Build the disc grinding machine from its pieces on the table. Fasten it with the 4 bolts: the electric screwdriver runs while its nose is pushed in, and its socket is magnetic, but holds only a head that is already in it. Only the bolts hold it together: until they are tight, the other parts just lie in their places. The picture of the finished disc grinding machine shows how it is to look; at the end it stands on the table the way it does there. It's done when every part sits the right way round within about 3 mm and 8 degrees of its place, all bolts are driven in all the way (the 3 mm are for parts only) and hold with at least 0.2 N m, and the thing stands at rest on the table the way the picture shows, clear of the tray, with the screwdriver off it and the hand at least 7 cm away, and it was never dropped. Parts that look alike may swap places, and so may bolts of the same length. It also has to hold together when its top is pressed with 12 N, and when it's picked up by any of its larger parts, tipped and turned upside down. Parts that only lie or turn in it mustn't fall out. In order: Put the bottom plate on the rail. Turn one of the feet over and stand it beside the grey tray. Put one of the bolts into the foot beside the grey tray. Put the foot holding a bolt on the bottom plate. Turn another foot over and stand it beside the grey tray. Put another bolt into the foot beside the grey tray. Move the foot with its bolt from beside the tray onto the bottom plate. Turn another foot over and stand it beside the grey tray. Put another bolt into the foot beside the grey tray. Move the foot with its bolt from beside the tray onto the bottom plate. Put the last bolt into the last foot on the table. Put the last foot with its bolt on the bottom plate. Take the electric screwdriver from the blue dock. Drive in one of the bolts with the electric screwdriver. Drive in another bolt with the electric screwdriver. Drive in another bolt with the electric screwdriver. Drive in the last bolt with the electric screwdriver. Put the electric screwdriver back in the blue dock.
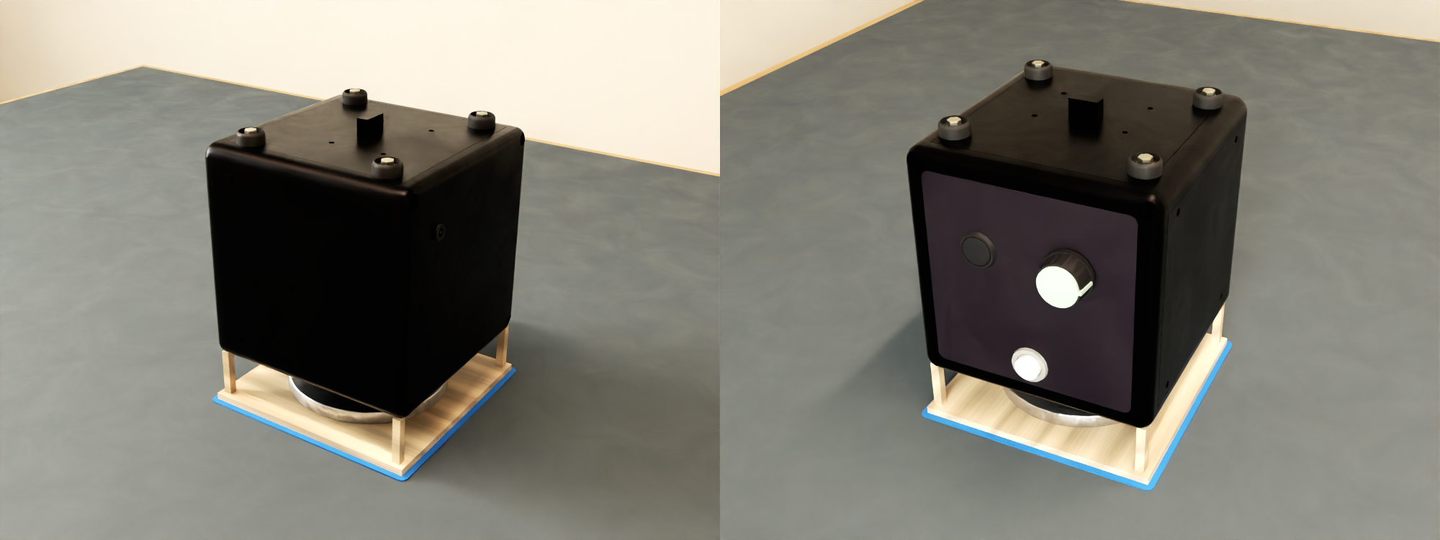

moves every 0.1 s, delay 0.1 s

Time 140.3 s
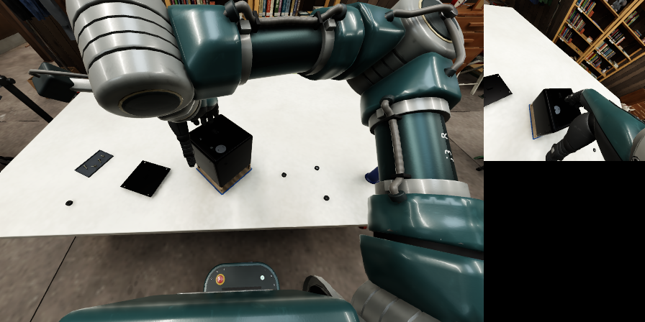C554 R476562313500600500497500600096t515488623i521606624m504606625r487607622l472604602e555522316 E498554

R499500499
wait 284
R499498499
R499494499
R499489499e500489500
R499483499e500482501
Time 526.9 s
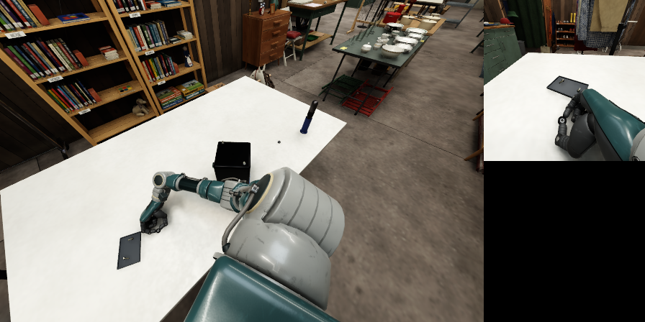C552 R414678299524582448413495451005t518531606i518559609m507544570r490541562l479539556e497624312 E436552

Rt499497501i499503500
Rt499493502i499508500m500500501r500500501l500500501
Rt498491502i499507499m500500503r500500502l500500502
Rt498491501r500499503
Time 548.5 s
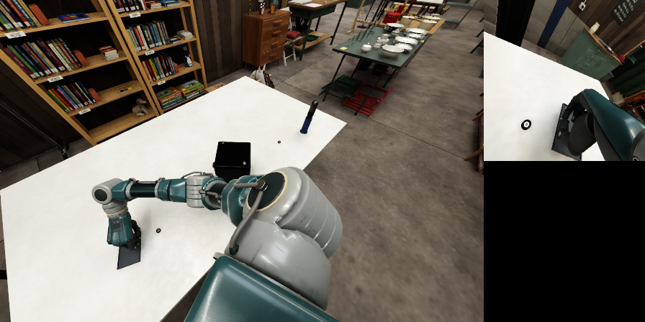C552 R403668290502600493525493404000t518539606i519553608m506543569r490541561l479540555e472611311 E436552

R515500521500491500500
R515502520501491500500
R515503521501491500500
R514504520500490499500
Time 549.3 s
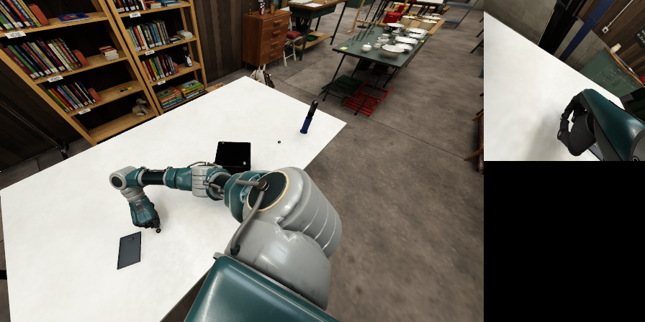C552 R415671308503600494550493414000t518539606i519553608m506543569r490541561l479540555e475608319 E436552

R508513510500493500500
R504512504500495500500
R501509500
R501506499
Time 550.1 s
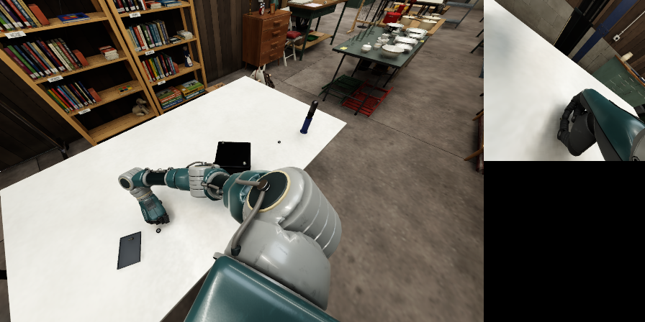C552 R418678313504600494560493420000t518539606i519553608m506543569r490541561l479540555e473608318 E436552

Rt500498500i500502500
Rt500497500i500503500
Rt500497500i499503500
R500499499t500495500i499506500m500500502r500500502l500499501
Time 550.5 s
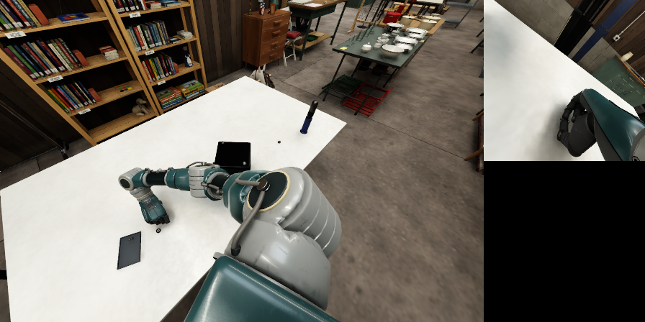C552 R418678313504600494560493420000t518537606i519554608m506543569r490541561l479540555e473608318 E436552

Rr500499503l500500502
Rm500499503l500500502
Rt500499501i500502500m500500502r500500502l500500502
R501498499500501500500m500500502r500500502l500500502
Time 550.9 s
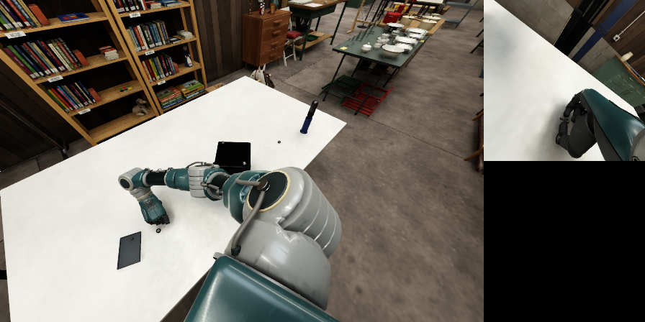C552 R418678313504600494560493420003t518533606i518560608m506543570r490541563l479540556e473608318 E436552

R501493499500504500500m500500502
R501489498500509500500m500500502l500500501
R500491498500514500500m500501502r500500501l500499501
R501495499501518500500m500501501
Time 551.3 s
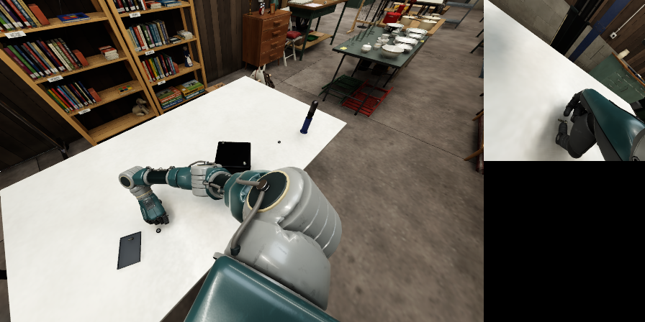C552 R418676313504600494555493416004t517533607i518561608m506543573r490540565l479540559e475608319 E436552

R501498499500519499500
R501499500500519500500
R500499499500519500500
R501499499500519500500
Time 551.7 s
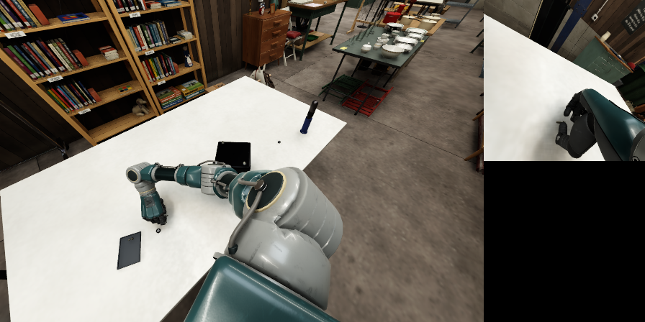C552 R418675313503600494530493405005t517532607i518561608m506544574r490540566l478539559e482611321 E436552

R501499499500520500500
R501499499500520500500
R501498499500519500500
R500498499500519500500e519505504
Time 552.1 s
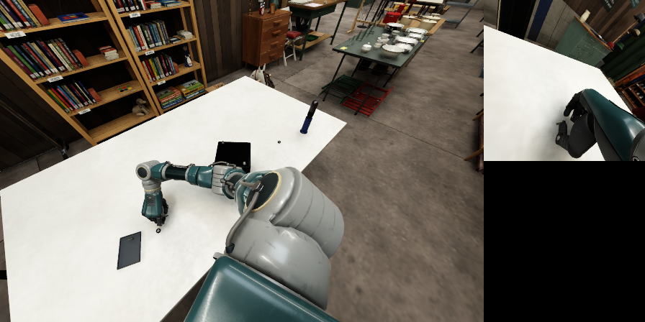C552 R418675313501600493502493400005t517532607i518561608m506544574r490540566l478539559e490615322 E436552

R501499499500519500500
R501499499500519500500
R501499499500519500500
R501499499500519500500
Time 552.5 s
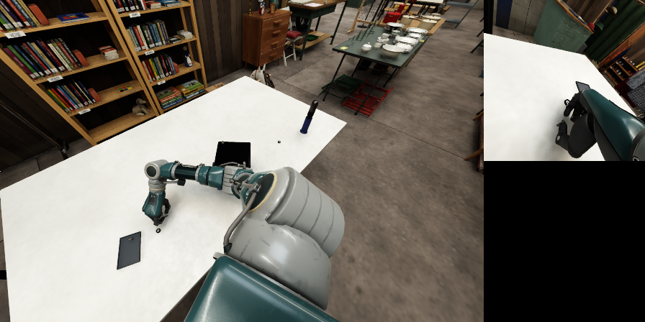C552 R418674313500600493474493404005t517532607i518561608m506544574r490540566l478539559e499617323 E436552

R501499499500519500500
R501499499500519500500
R501499499500519500500
R501499499500519500500
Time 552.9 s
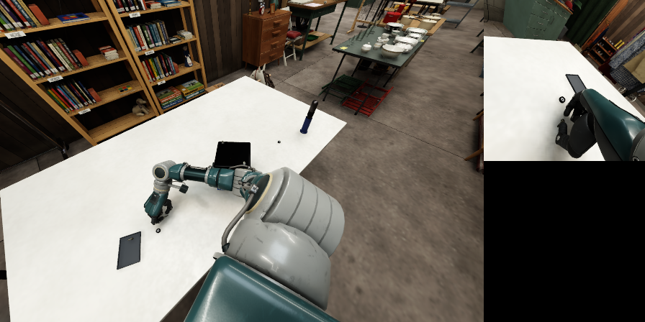C552 R418674313498600493448493415005t517532607i518561608m506544574r490540566l478539559e507620322 E436552

R501499499500519500500
R501499499500519500500
R501499499500520500500
R501499499500520500500
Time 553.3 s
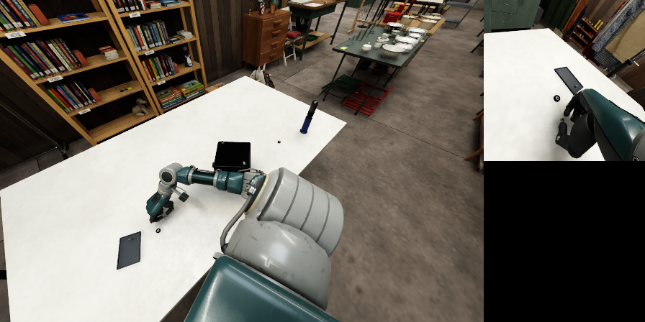C552 R418674313497600493426493433005t517532607i518561608m506544574r490540566l478539559e515622319 E436552

R501499499500519500500
R501499499500519500500
R501499498500519500500
R501499498500519500500
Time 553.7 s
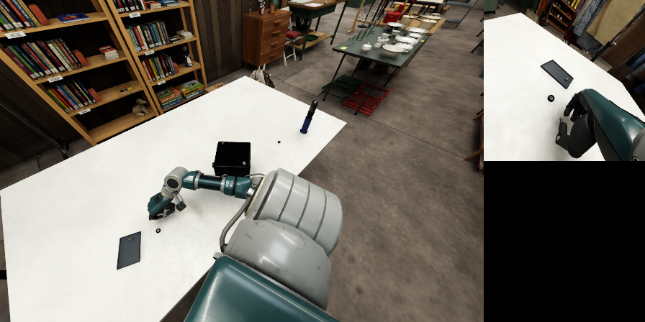C552 R418673313495600494412493453005t517532607i518561608m506544574r490540566l478539559e521625316 E436552

R501499498500519500500
R501499499500519500500
R501499499500519500500e506511476
R501499499501519500500
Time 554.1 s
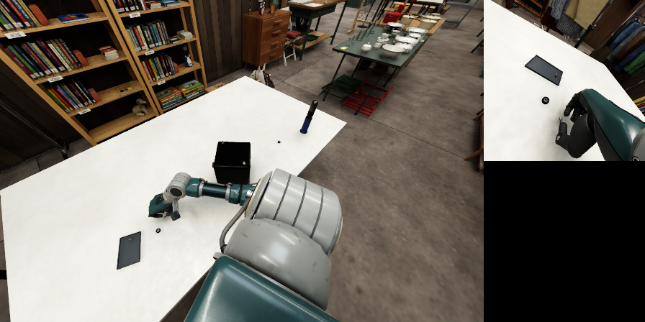C552 R418673313494600495402493483005t517532607i518561608m506544574r490540566l478539559e526628309 E436552

R502499498501519500500
R502499499500519500500
R502499499500520500500
R501499498500520499500
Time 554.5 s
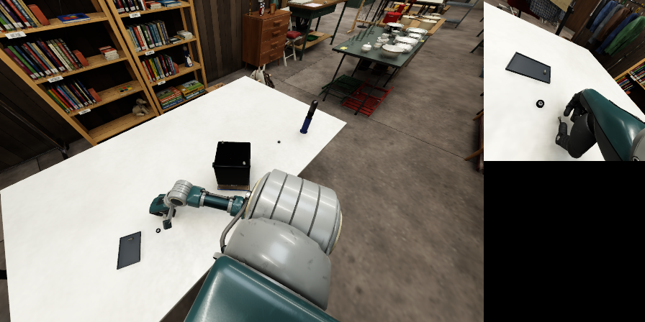C552 R419673313492600497401493512005t517532607i518561608m506544574r490540566l478539559e527633298 E436552

R501499498500519499500e495507473
R501499498500519500500e498503484
R501499499501519500500e500501494
R501499498501519500500e499500498
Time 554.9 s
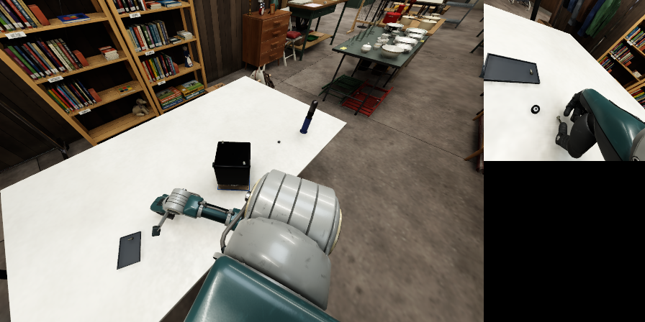C552 R420673313492600498408493540005t517532607i518561608m506544574r490540566l478539559e526636287 E436552

R501499498500519500500e497501499
R501499498500519500500e496501500
R501499498500519500500e494501499
R501499498500518500500e493501497
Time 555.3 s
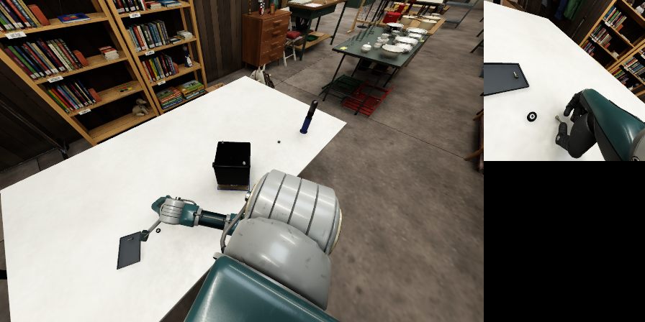C552 R420672313492600501423493563005t517532607i518561608m506544574r490540566l478539559e525636286 E436552

R501499499500513500500e494501498
R500499499500509500500e495500501
R500499499500506500500e497499504
R500499499500503500500
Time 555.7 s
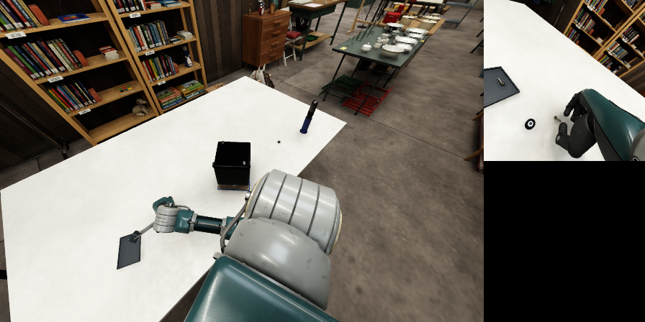C552 R420672313492600502438493578005t517532607i518561608m506544574r490540566l478539559e522636286 E436552

R501500499
hold
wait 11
R500500499501501499500e499499504
R499500499503502496500e493499510
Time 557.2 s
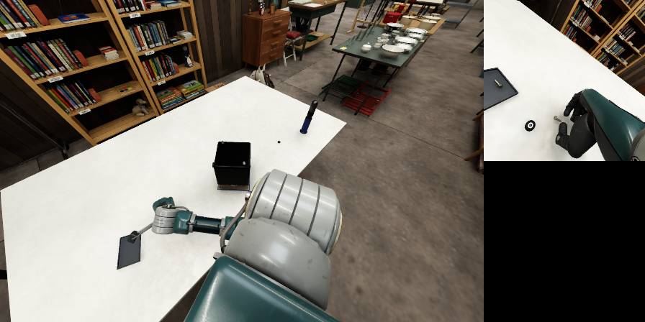C552 R420672313492600502440493580005t517532607i518561608m506544574r490540566l478539559e522636286 E436552

R497502499506503493500e486498512
R495504498509504489500e477498511
R494504498511505487500e471497511
R494504498512505486500e467496510
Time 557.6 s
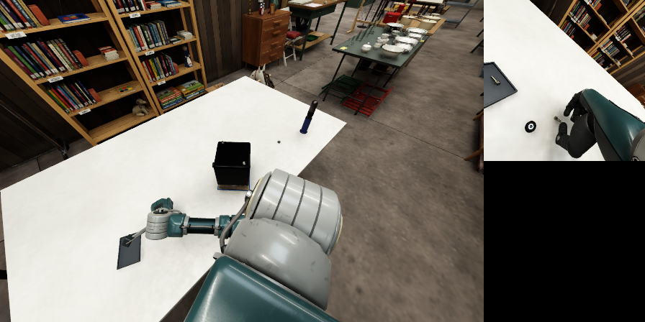C552 R419673313502599510442493581005t517532607i518561608m506544574r490540566l478539559e516635290 E436552

R494504498511505486500e467494510
R495505498509504488500
R497505499507503490500
R499506498504502494500
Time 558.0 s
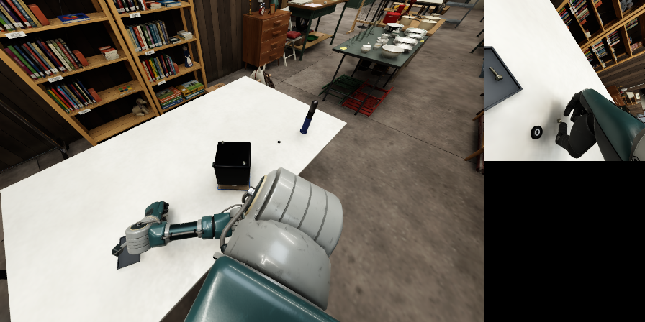C552 R418675314522594525447490584005t517532607i518561608m506544574r490540566l478539559e503633293 E436552

R499506498
R500505499
R501504499
hold
